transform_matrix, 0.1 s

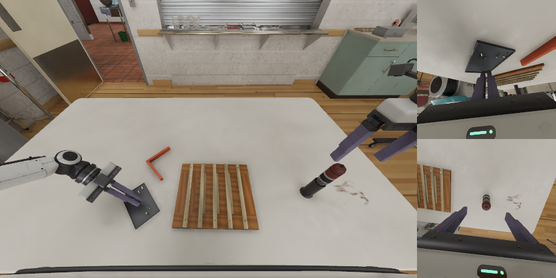R 369 -414 275, 0 0 -100, 0 -100 0, 114. L 326 268 42, -25 -72 -65, 94 -34 1, 6. Base. Head 0 48. Camera 148 0 589, 67 0 -74, 0 -100 0
right matrix: 1.000 -0.003 0.004 0.369 -0.003 -1.000 0.000 -0.414 0.004 0.000 -1.000 0.275; gripper: 0.114
left matrix: 0.224 0.941 -0.255 0.326 0.605 -0.339 -0.720 0.268 -0.764 0.007 -0.645 0.042; gripper: 0.006
base: 0.000 0.000 0.000
head: -0.001 0.838

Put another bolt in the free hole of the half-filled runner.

right matrix: 1.000 -0.003 0.003 0.369 -0.003 -1.000 0.001 -0.414 0.003 -0.001 -1.000 0.275
left matrix: 0.357 0.868 -0.347 0.321 0.610 -0.497 -0.617 0.246 -0.707 0.008 -0.707 0.050; gripper: 0.000
